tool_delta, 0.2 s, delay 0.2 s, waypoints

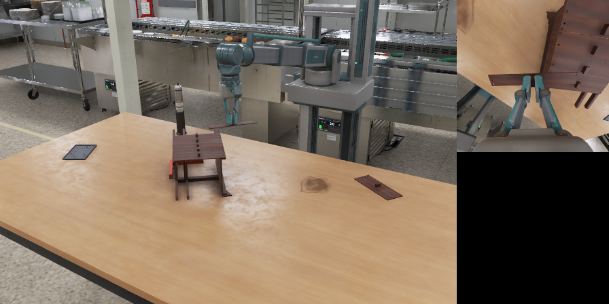R -2 540 1513, 2 100 -1, -96 1 -28, 7. Base. Camera 763, -1 40 92, 100 3 0

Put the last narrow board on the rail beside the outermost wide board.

R425594505500499516493 B500501500
